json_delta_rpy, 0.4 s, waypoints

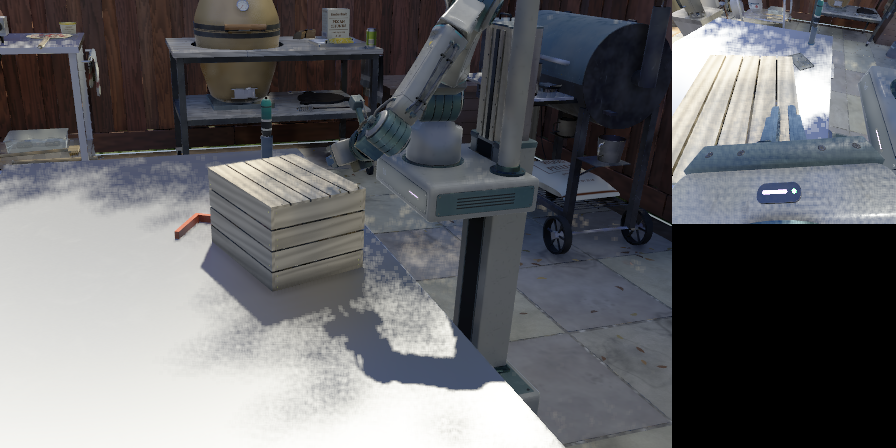R 403 207 242, 19 -86 -47, -95 -27 12, 11. Base. Camera 855 1555 662, -30 -88 -37, -95 31 2

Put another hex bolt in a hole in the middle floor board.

{"arm": {"position": {"x": -12.1, "y": -161.3, "z": -9.5}, "rotation": {"roll": 16.0, "pitch": 12.3, "yaw": 9.8}}, "base": {"forward": 0.1, "left": 0.0, "turn_left": 0.0}}
